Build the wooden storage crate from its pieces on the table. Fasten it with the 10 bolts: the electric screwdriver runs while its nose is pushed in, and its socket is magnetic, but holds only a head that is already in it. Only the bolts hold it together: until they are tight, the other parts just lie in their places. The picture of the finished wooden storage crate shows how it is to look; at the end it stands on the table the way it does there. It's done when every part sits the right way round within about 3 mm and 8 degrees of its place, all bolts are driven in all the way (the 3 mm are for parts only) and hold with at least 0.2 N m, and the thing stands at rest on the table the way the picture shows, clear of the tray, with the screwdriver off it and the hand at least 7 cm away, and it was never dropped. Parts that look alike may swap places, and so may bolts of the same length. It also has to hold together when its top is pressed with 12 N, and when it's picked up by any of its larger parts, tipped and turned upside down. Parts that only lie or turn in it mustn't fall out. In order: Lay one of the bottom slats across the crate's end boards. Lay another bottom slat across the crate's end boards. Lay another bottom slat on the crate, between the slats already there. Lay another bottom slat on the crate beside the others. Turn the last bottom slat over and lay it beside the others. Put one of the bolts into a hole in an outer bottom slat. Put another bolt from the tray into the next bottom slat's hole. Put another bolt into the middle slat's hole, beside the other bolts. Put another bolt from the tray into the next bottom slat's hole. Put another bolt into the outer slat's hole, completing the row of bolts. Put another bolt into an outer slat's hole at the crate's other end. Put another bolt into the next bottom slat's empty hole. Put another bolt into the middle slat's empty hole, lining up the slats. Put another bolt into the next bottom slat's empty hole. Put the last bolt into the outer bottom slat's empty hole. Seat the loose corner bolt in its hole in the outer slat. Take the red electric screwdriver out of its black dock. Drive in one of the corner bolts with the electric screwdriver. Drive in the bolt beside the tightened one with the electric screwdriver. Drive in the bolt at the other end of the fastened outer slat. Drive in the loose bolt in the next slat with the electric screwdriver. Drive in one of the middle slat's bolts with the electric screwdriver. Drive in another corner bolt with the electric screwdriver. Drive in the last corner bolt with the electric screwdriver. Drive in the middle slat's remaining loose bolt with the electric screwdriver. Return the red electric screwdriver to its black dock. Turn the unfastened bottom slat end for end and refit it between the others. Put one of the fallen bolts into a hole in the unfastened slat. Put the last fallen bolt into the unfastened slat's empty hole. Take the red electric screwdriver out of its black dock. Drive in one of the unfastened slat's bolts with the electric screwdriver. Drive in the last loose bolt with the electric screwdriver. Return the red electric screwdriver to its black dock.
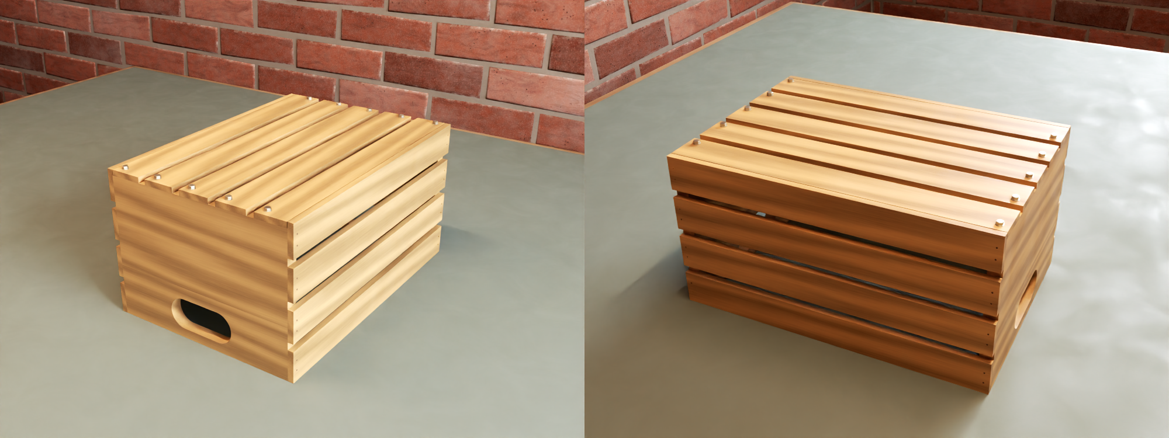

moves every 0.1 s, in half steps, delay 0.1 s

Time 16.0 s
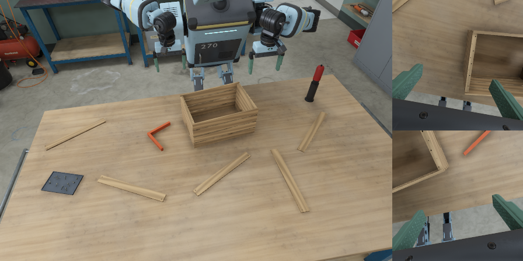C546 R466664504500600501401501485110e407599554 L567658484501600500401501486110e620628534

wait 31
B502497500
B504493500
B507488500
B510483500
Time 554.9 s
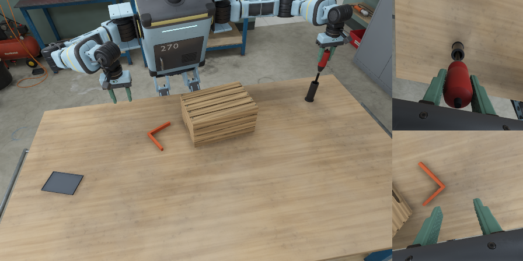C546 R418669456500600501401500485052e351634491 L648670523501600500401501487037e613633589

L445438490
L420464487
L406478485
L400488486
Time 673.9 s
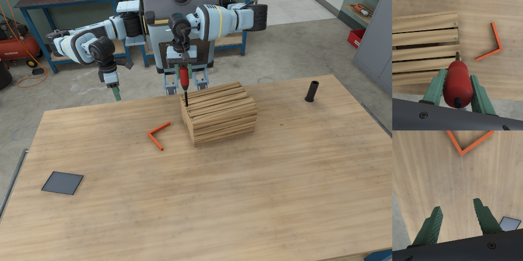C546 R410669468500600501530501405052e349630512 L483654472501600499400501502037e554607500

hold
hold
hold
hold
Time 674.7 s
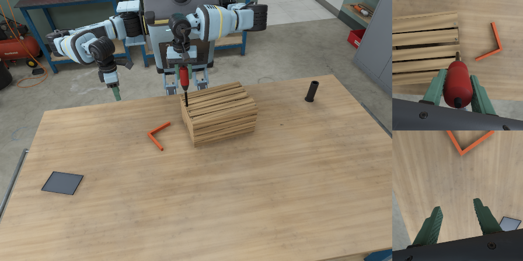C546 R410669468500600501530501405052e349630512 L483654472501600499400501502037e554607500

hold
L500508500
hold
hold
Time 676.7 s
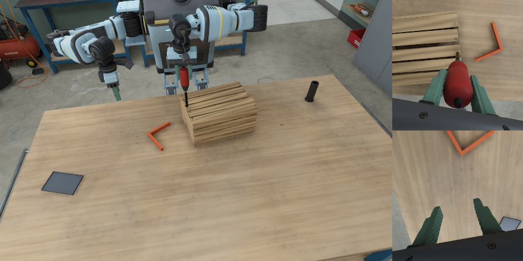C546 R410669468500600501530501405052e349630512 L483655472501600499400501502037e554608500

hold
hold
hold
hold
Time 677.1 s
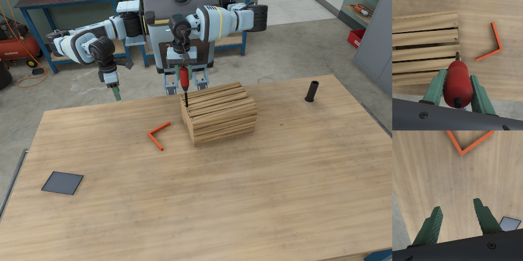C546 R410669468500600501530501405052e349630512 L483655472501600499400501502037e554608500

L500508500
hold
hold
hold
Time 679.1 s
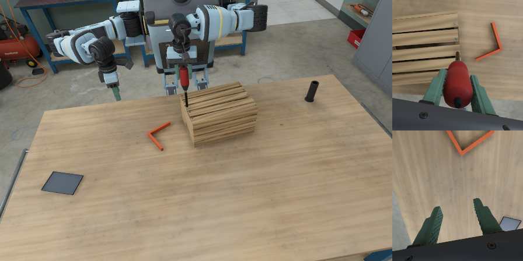C546 R410669468500600501530501405052e349630512 L483654472501600499400501502037e554607500

L510454465
L517484438
L521506423
L519512425e477510495
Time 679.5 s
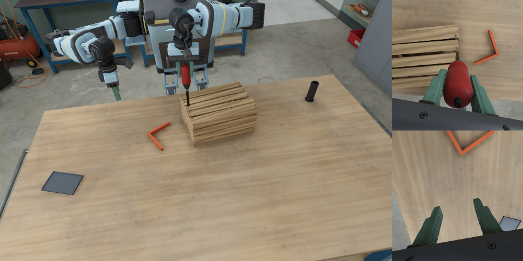C546 R410669468499600501530501405052e349630512 L486647461501600500400501502037e551606501

L515510442
L510508463
L506506479
hold
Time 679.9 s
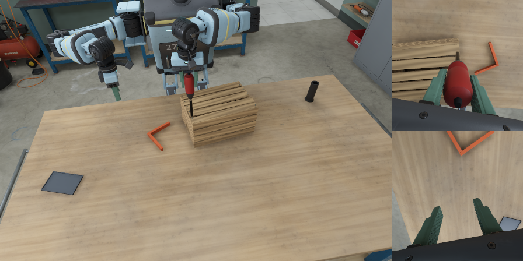C546 R410669468499600501530501405052e349630511 L489649450501600500400501502037e547608499

L500500498
hold
hold
hold
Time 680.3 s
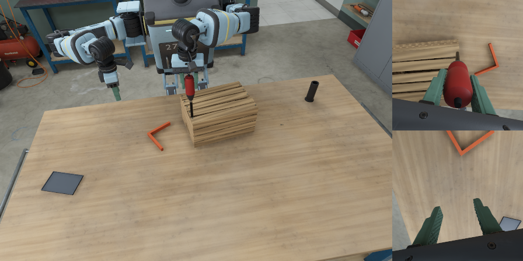C546 R410669468500600501530501405052e349630511 L489649449501600499400501502037e546608499

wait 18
L500498502
L501504506
L499508510
L499510510
L501508508
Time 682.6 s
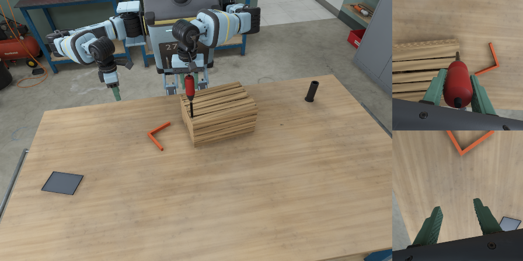C546 R410669468500600501530501405052e349630511 L489651450501600499400501502037e547609499

L500508504
L500508502
L500510500
L500510500
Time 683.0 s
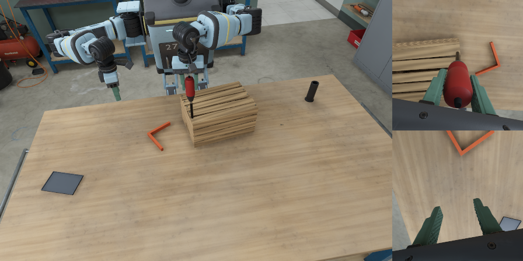C546 R410669468500600501530501405052e349630511 L489653451501600499400501502037e549610499

hold
hold
hold
hold
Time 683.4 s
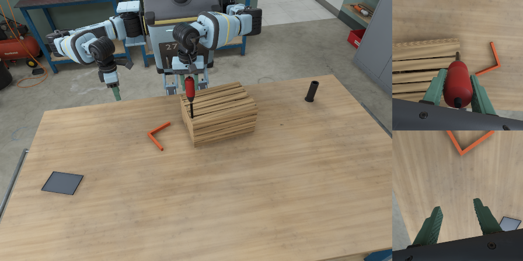C546 R410669468500600501530501405052e349630511 L489653452501600499400501502037e549610499

L500506500
L500506500
hold
L500508500
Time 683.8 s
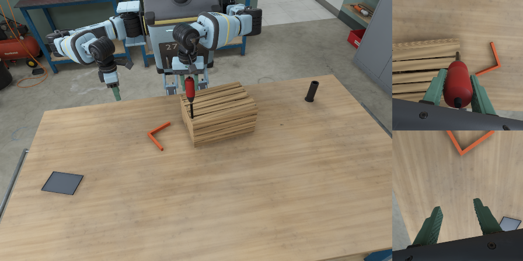C546 R410669468500600501530501405052e349630511 L489654451501600499400501502037e549610499

hold
hold
hold
hold
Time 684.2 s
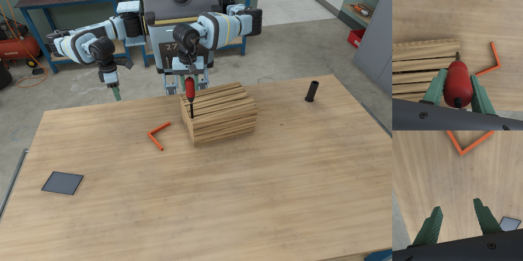C546 R410669468500600501530501405052e349630511 L489654452501600499400501502037e549611499

L500508500
hold
hold
hold
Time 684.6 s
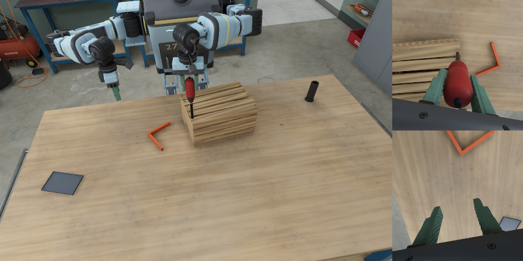C546 R410669468500600501530501405052e349630511 L489654452501600499400501502037e549611499

hold
hold
hold
hold
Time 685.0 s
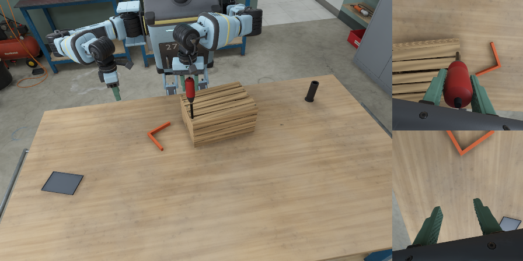C546 R410669468500600501530501405052e349630511 L489654452501600499400501502037e549611499

L500508498
hold
hold
hold
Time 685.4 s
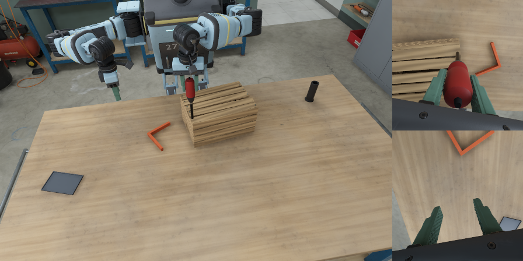C546 R410669468500600501530501405052e349630511 L489654451501600499400501502037e549611499

hold
L498508500
hold
hold
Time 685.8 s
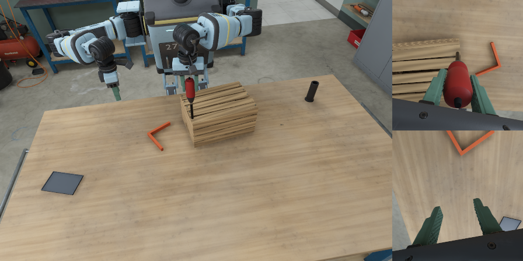C546 R410669468500600501530501405052e349630511 L489654451501600499400501502037e549611499

hold
hold
hold
hold
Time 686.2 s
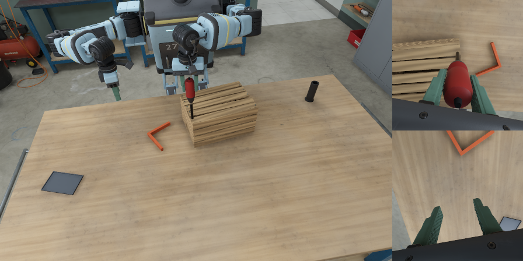C546 R410669468500600501530501405052e349630511 L489655451501600499400501502037e549611499

hold
L500508500
hold
hold
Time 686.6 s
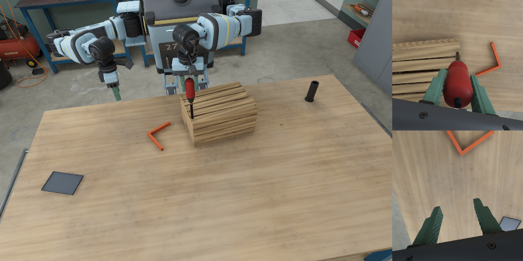C546 R410669468500600501530501405052e349630511 L489655452501600499400501502037e549611499

hold
hold
hold
L500508500
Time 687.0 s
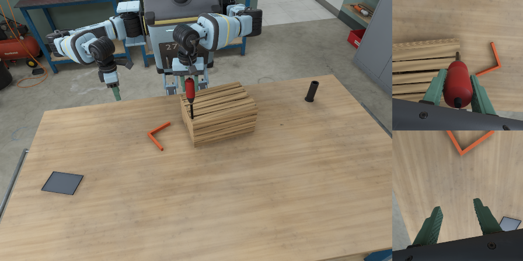C546 R410669468500600501530501405052e349630511 L489655452501600499400501502037e549611499

hold
hold
hold
hold
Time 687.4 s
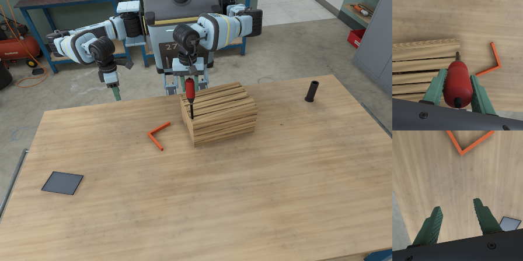C546 R410669468500600501530501405052e349630511 L489655452501600499400501502037e549611499

hold
hold
L500508498
hold
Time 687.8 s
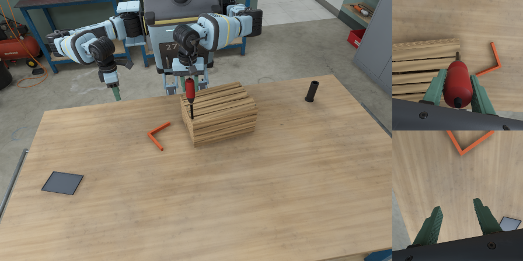C546 R410669468500600501530501405052e349630511 L489655452501600499400501502037e549611499

hold
hold
hold
hold
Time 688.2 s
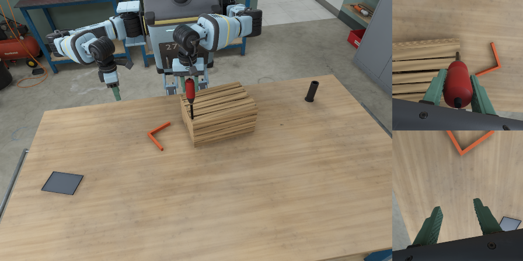C546 R410669468500600501530501405052e349630511 L489655451501600499400501502037e549611499

hold
hold
hold
hold
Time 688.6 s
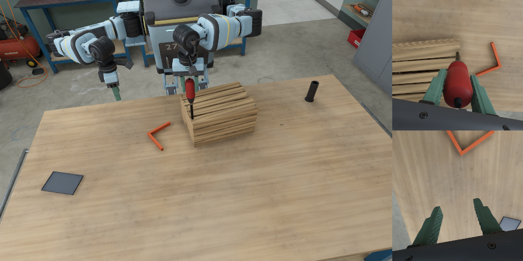C546 R410669468500600501530501405052e349630511 L489655451501600499400501502037e549611499

hold
hold
hold
hold
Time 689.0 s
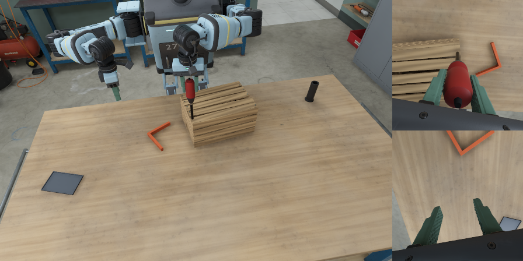C546 R410669468500600501530501405052e349630511 L489655451501600499400501502037e549611499

hold
L500504500
L498488500
L504470502
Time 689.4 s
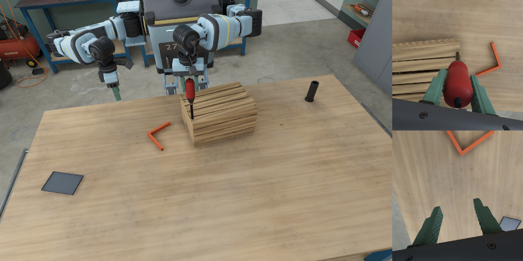C546 R410669468500600501530501405052e349630511 L489655451501600499400501502037e549611499

L529460507
L556462514
L579478517
L591492518e583496522
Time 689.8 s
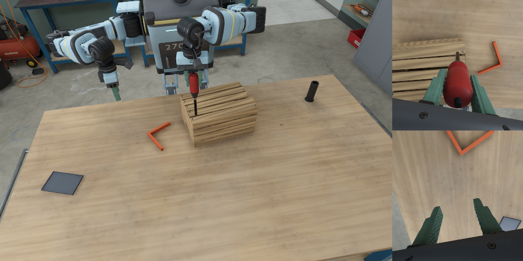C546 R410669468500600501530501405052e349630512 L495648453501600499400501502037e554609500

L595500519
L593500521
L593496519e579502535
L593500519
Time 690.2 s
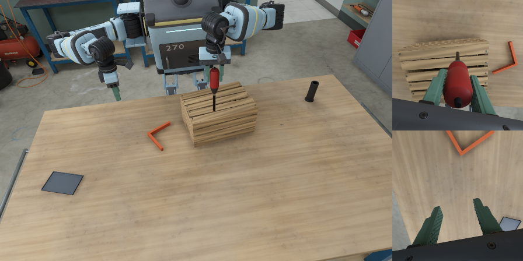C546 R410669468500600501530501405052e349631511 L515648457501600499400501502037e573609506

L593500519
L593502521
L595498521e566508547
Re500496500 L595498521
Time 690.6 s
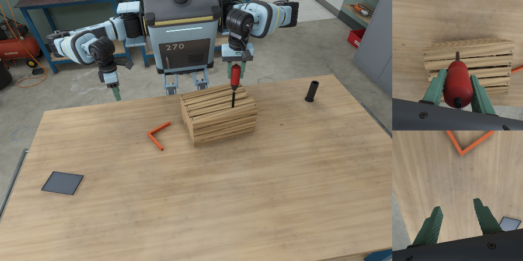C546 R410669468500600501530501405052e349631511 L533648461501600499400501502037e590611515

L587498518e552508546
Re500510498 L577508517
L554490510e528494533
L533512508
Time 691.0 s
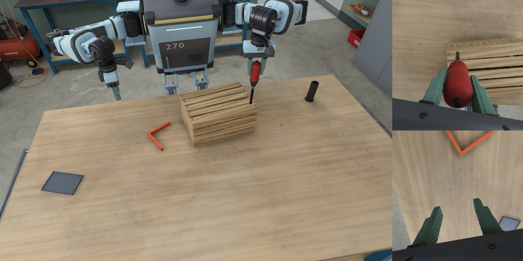C546 R411668467500600500530500405052e349629512 L555647466500600498400500502037e601614525

L514496502
hold
hold
hold
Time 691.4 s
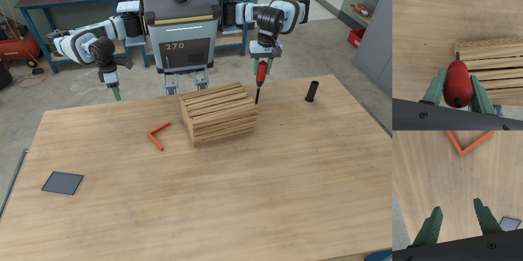C546 R410669468500600501530501405052e349630512 L560649467501600499400501502037e604615527

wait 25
L498500502
L499504508
L499506512
L499506510
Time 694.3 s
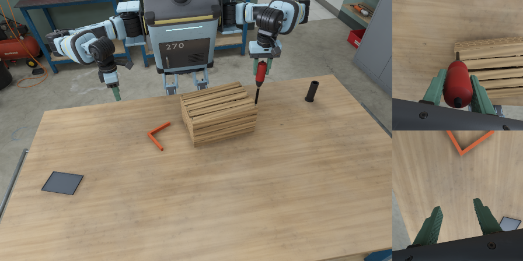C546 R410669468500600501530501405052e349630512 L560650468501600499400501502037e604615528

L499506506
L500508502
L500508500
L500508500
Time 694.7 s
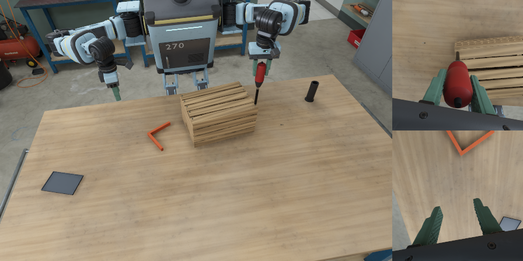C546 R410669468500600501530501405052e349630512 L560652469501600499400501502037e605616529

L500506500
L500508502
hold
hold
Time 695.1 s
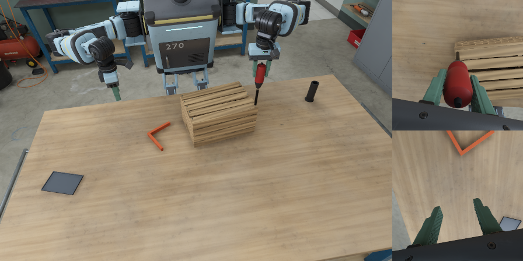C546 R410669468500600501530501405052e349629512 L560653469501600499400501502037e606616529

L500506500
hold
L498504500
L498506500
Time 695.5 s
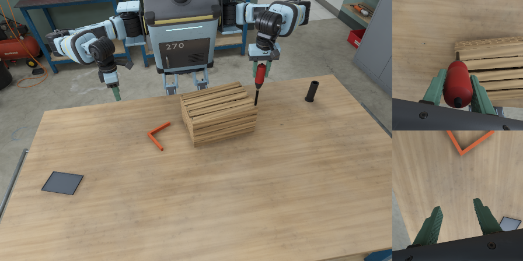C546 R410669468500600501530501405052e349630512 L560653469501600499400501502037e606617529

hold
L500506500
hold
L500506500
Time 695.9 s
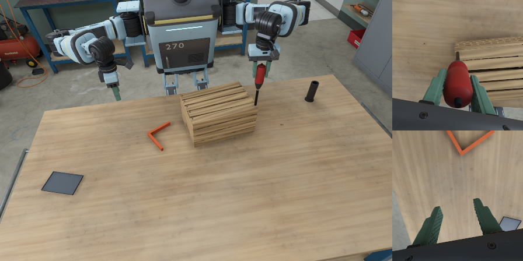C546 R410669468500600501530501405052e349630512 L560654469501600499400501502037e606617529

hold
L500508502
hold
L500506500
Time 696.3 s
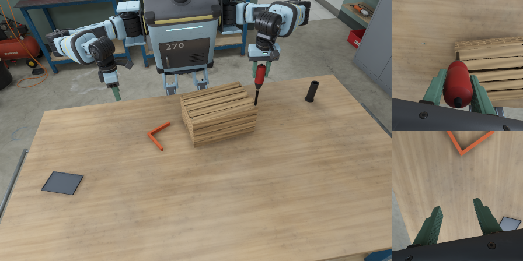C546 R410669468500600501530501405052e349630512 L560654469501600499400501502037e606617529

hold
hold
hold
hold
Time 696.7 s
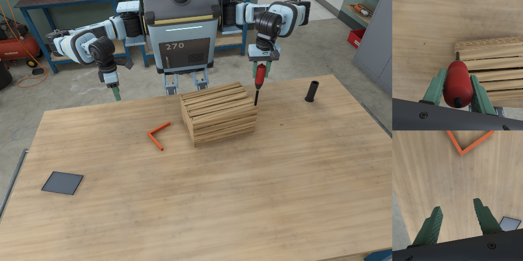C546 R410669468500600501530501405052e349630512 L560654469501600499400501502037e606617529

hold
hold
L500508500
hold
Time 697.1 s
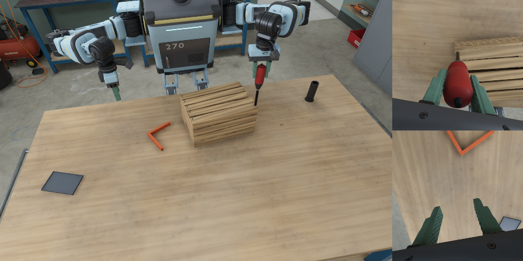C546 R410669468500600501530501405052e349630512 L560654469501600499400501502037e606617529

hold
hold
hold
hold
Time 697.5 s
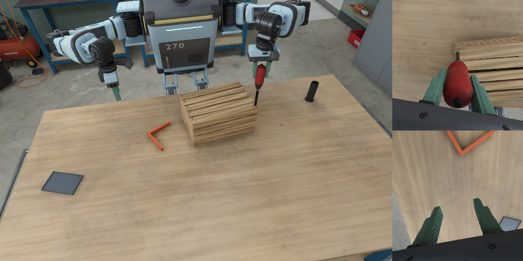C546 R410669468500600501530501405052e349630512 L560654469501600499400501502037e606617529

hold
hold
hold
hold
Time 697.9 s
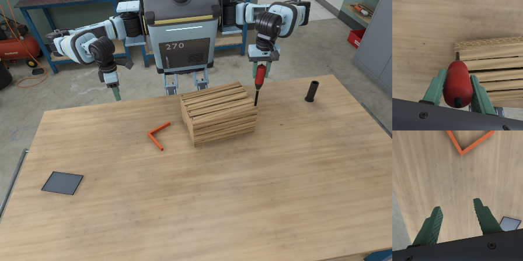C546 R410669468500600501530501405052e349630512 L560654469501600499400501502037e606617529

L500508500
hold
hold
hold
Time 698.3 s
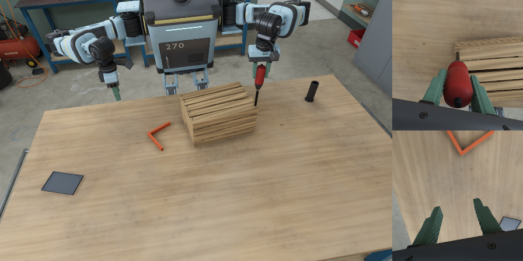C546 R410669468500600501530501405052e349630512 L560655469501600499400501502037e606617529

hold
hold
hold
hold
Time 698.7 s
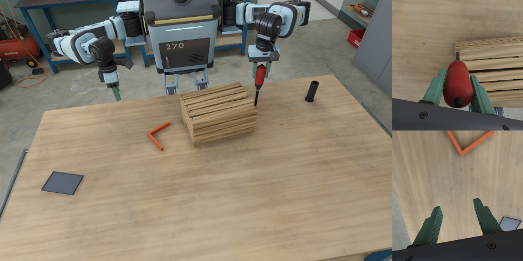C546 R410669468500600501530501405052e349630512 L560655469501600499400501502037e606617529

hold
L500508502
hold
L500506500
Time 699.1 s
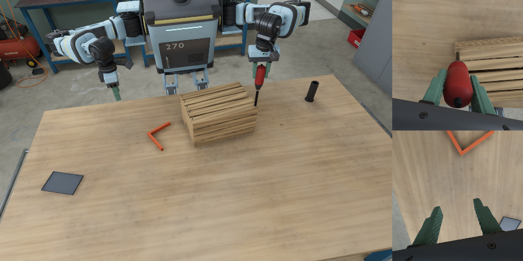C546 R410669468500600501530501405052e349630512 L560655469501600499400501502037e606617529

hold
hold
L500508500
hold
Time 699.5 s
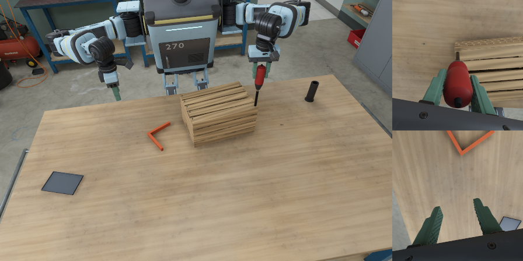C546 R410669468500600501530501405052e349630512 L560655469501600499400501502037e606617529

hold
hold
hold
hold
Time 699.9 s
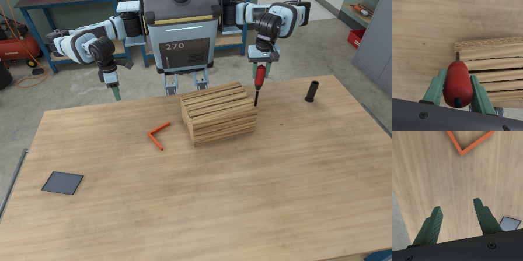C546 R410669468500600501530501405052e349630512 L560655469501600499400501502037e606617529

hold
hold
hold
hold
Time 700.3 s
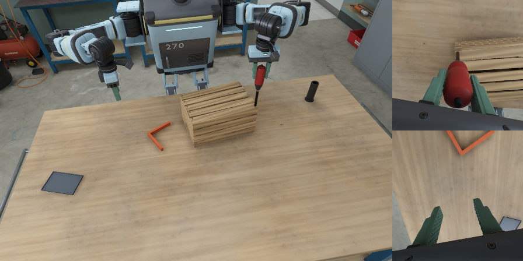C546 R410669468500600501530501405052e349630512 L560655469501600499400501502037e606617529

hold
hold
hold
hold
